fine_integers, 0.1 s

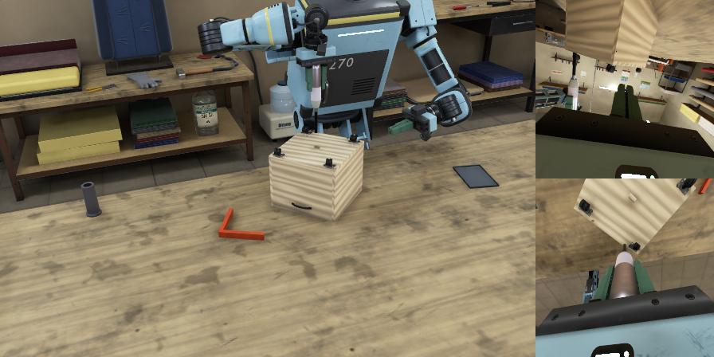R 353 -243 1091, 0 0 -100, 6 -100 0, 32. L 493 -43 965, 13 -98 -16, 99 13 -1, 2. Base. Camera 1840 -810 1622, -85 23 -47, 28 96 -5
35311,-24272,109056,31354,969,41,3236,49325,-4272,96515,12200,13944,-10450,176,0,0,0

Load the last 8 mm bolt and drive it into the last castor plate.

35182,-24262,109206,31385,971,-18,0,49295,-4252,96526,12199,13943,-10451,0,-3,-11,-1
